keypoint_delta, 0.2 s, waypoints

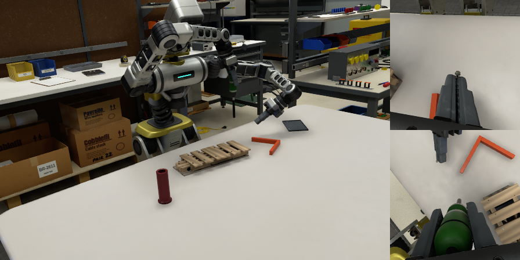R 150 353 1567, 25 96 6, 25 0 -97, 31. L 260 561 1622, -77 64 4, 50 55 67, 2. Base. Camera 1398, -2 34 94, 100 7 0

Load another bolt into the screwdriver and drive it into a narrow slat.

R500499500502500491497500510 L490506489483479504490485506 B500500500
